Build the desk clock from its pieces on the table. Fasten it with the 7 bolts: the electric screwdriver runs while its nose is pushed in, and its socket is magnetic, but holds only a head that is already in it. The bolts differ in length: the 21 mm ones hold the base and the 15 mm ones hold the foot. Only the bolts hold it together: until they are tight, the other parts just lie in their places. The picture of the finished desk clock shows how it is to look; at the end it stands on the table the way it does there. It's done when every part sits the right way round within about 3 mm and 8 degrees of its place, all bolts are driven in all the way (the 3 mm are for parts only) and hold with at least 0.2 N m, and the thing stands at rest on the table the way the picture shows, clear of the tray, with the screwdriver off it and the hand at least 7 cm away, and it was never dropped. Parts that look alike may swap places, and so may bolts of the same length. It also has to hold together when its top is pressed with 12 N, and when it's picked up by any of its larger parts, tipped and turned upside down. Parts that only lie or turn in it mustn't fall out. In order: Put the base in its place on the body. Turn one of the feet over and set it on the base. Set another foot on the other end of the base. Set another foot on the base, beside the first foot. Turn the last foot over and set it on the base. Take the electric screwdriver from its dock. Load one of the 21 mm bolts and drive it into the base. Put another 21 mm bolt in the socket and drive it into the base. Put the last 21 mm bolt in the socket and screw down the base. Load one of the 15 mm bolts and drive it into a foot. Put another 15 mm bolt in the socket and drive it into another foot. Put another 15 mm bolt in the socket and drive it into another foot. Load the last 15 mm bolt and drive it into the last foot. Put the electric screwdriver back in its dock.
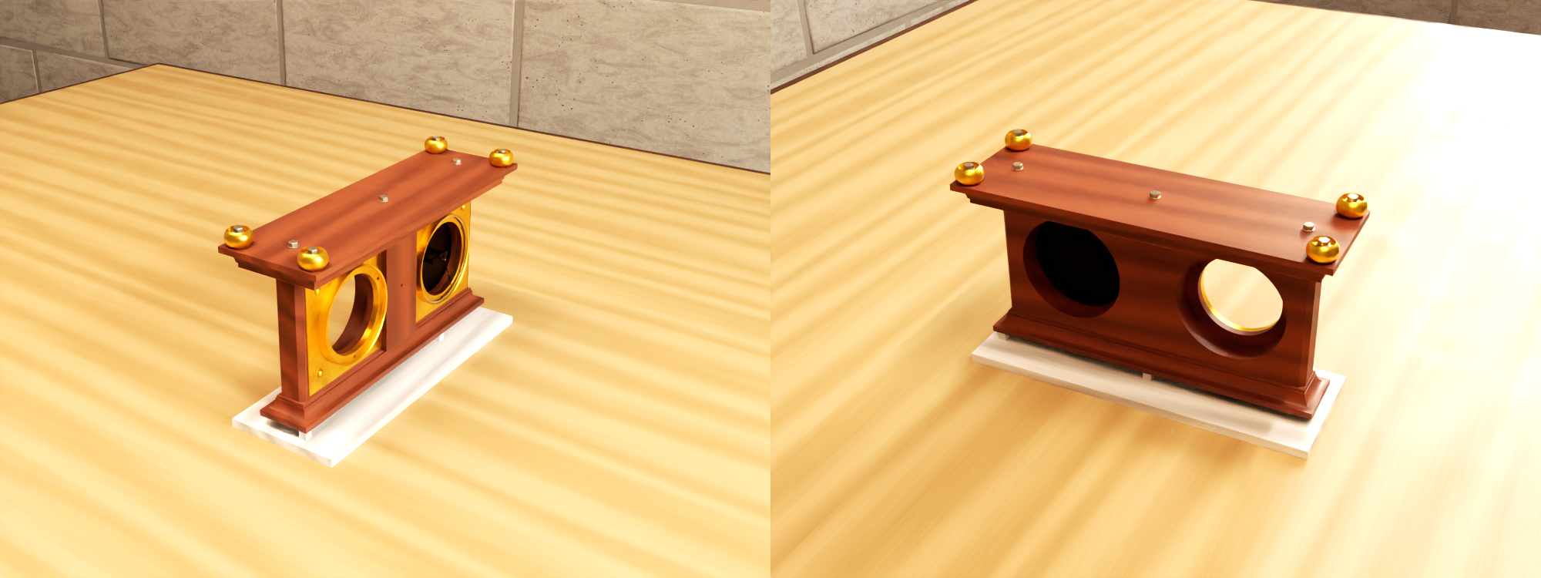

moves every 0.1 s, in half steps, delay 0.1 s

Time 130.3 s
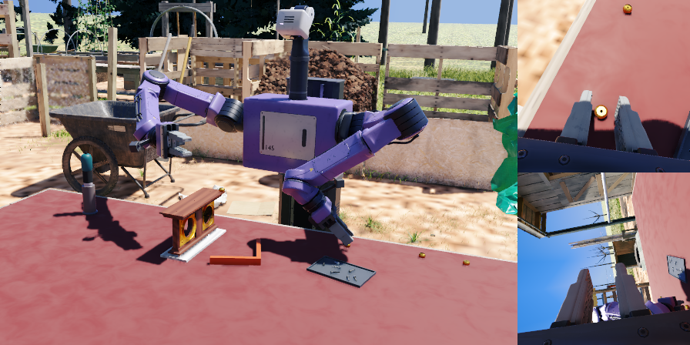C516 R452580579562502422499600501030e407554701 L569647580568572489482501402030e595558576

L504512500
hold
hold
hold
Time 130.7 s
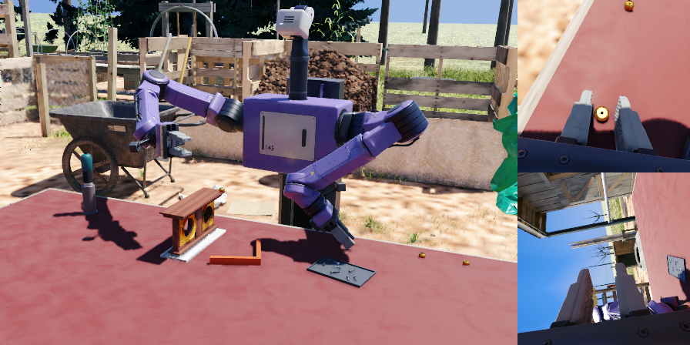C516 R452580579562502422499600501030e407554701 L570649580568572489482501402030e595559576

L498500501
hold
hold
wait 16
L500500500500500500495
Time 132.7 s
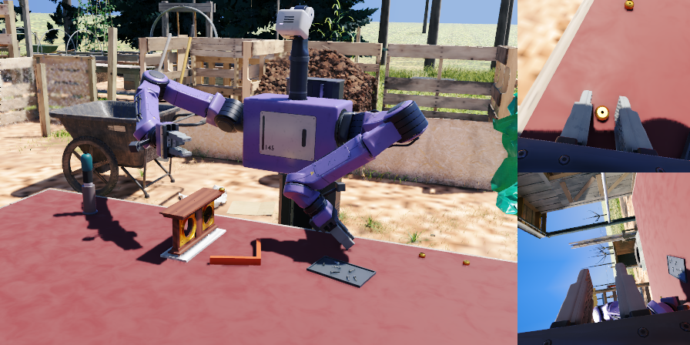C516 R452580579562502422499600501030e407554701 L570649580568572489482501402030e595559576

hold
L500500500500500500495
hold
L500500500500500500495
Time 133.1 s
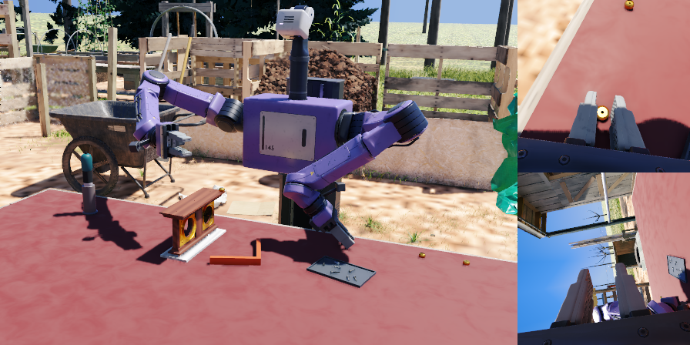C516 R452580579562502422499600501030e407554701 L570649580568572489482501402020e595559576

hold
L500500500500500500495
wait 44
L502496499
L502488499
L497478499500498500500
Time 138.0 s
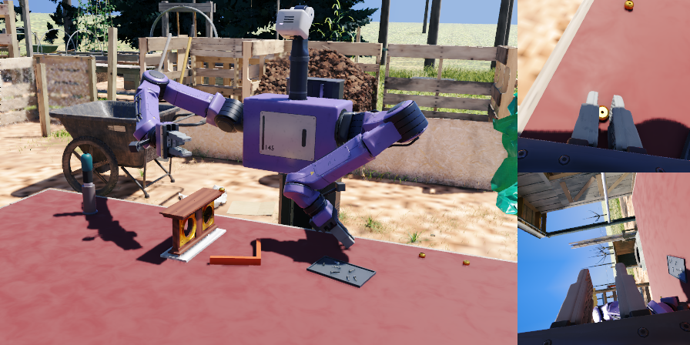C516 R452580579562502422499600501030e407554701 L570649580568572489482501402017e595559576

L492468498500494500500e504480507
L483462498500486500500
L470462495500478500500
L459466495500470500500
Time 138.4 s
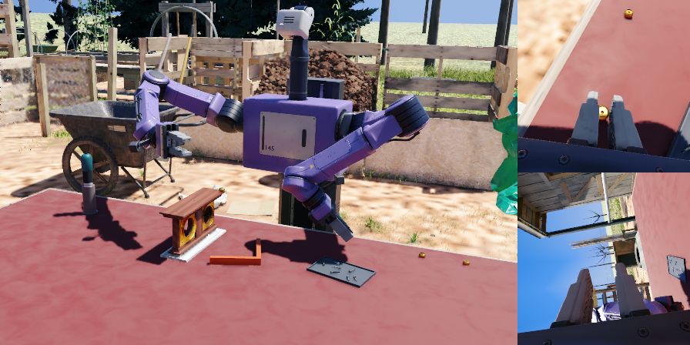C516 R452580579562502422499600501030e407555701 L568643580568573492488501401017e596556577

L447474494500462500500
L443480494500458500500e451488501
L440482493500456500500
L442482493500456500500
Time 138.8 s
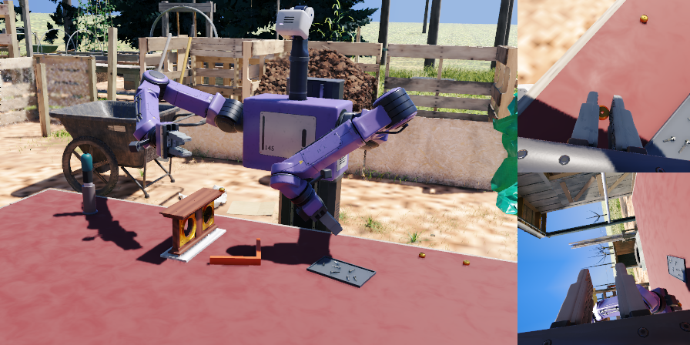C516 R452580579562502422499600501030e407555701 L559639579569572509511501401017e588552578

L441482491498456501500
L439482492498456501500e459498504
L438484490500456500500
L438484490500456500500
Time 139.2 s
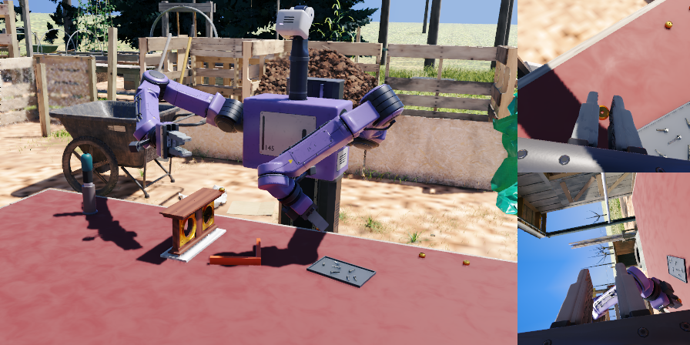C516 R452580579562502422499600501030e407555701 L548635579564572527539500408017e579550578

L439484487500458500500
L439484487500458500500
L439484487501456502500e470510503
L437484488501456502500
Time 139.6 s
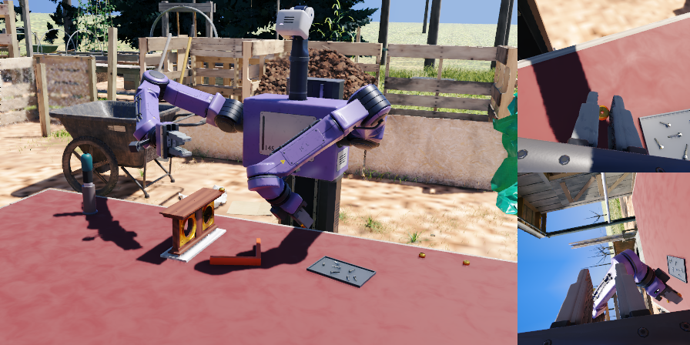C516 R452580579562502422499600501030e407555701 L536632577554572543562500422017e571550580

L437482488498456501500
L437482488500456500500
L437482488500456500500
L437484488500456500500
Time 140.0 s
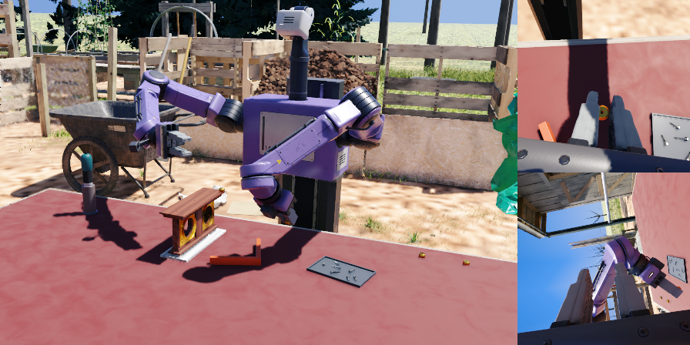C516 R452580579562502422499600501030e407555701 L524629575540572557582500442017e566552580

L437484488498456501500e484516500
L435484489498456501500
L434482490501456502500
L433482488501456502500
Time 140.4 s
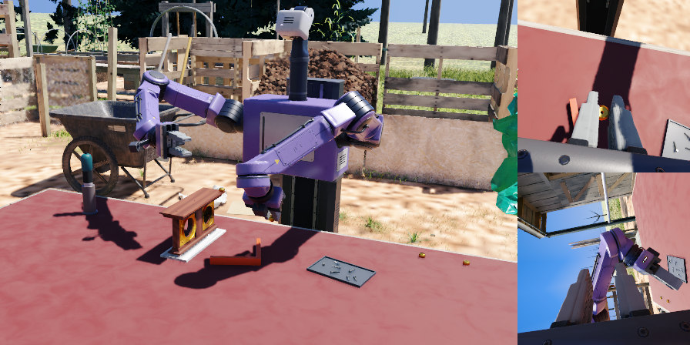C516 R452580579562502422499600501030e407555701 L512626574523573565594500467017e562555581

L434482487500456500500
L433482486500456500500
L434482483500456500500
L434484483498456501500
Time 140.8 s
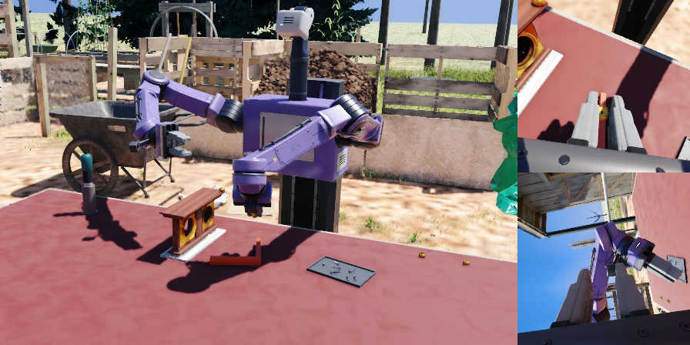C516 R452580579562502422499600501030e407555701 L499623572504572569600500494017e558557581

L433484481498456501500
L432482482498456501500
L433482481501456502500
L435484480501454502500
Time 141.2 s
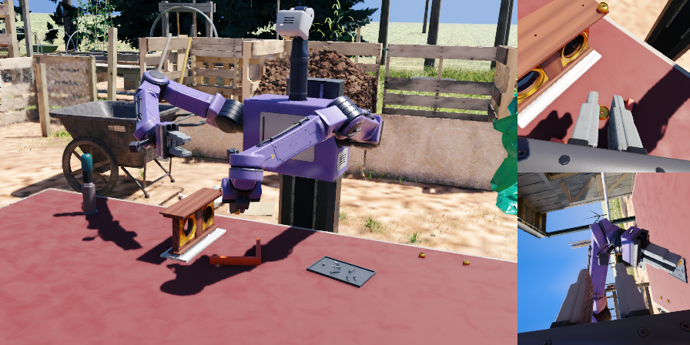C516 R452580579562502422499600501030e407555701 L486619569486573567598500521017e555559582

L435484480501454502500
L433484481498456501500
L433484481498456501500
L434486478498456501500
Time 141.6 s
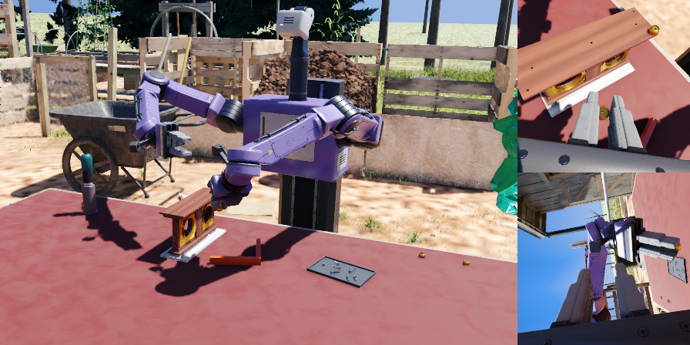C516 R452580579562502422499600501030e407555701 L473616566467572561588500548017e554558583

L436486477500456500500
L436486477498456501500
L436484477498456501500
L439484478498456501500
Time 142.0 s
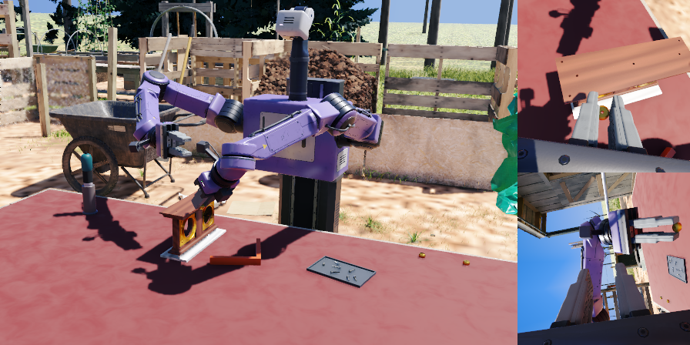C516 R452580579562502422499600501030e407555701 L461614562452572550572500570017e551557585

L447486481498460501500
L457488482498468501500
L468492487497478499500
L482496492500486500500
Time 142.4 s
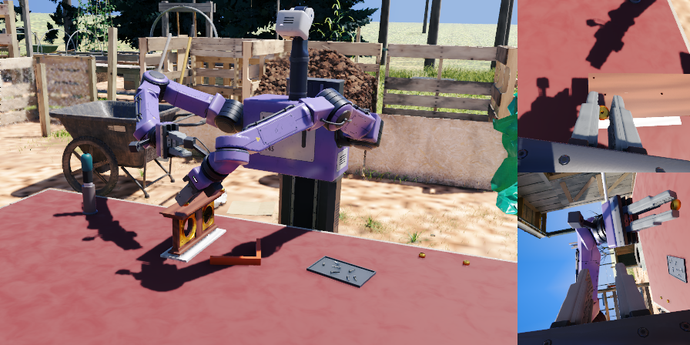C516 R452580579562502422499600501030e407555701 L451611558442572537554500584017e548555587

L492498498
L497500499500498500500
hold
hold
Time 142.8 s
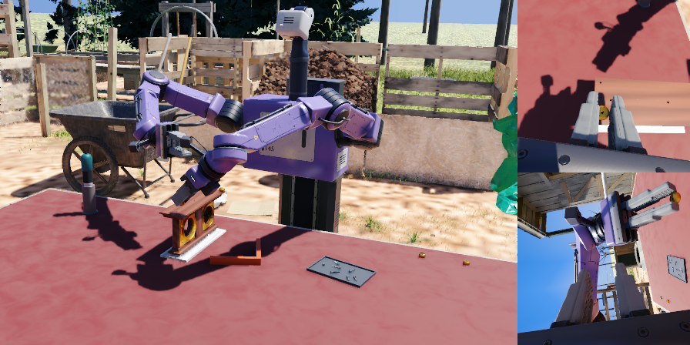C516 R452580579562502422499600501030e407555701 L449611557440572534550500587017e547554588

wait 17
L500502500
L502508499
L503516501
L504526500
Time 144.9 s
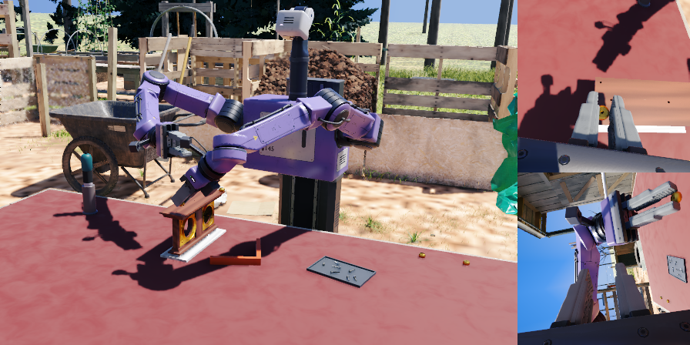C516 R452580579562502422499600501030e407555701 L449611557440573534550500587017e547555588

L504528498
L504522498
L501512497
hold
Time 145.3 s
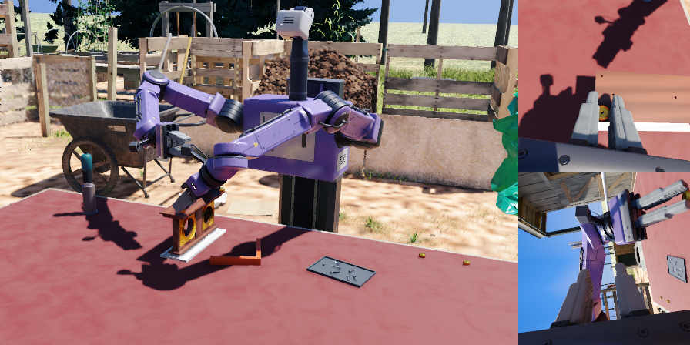C516 R452580579562502422499600501030e407555701 L449616557440573534550500587017e547556587

hold
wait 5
L501500502
L501502502
L501504502
